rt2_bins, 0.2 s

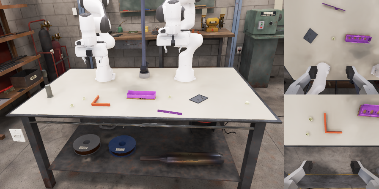R 542 -253 313, 0 0 -100, 0 100 0, 80. L 471 250 355, -1 0 -100, 0 -100 0, 60. Camera 1770 240 674, -89 -14 -43, -13 99 -5

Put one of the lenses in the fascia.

0 128 128 128 128 128 128 0 124 126 110 128 128 126 128
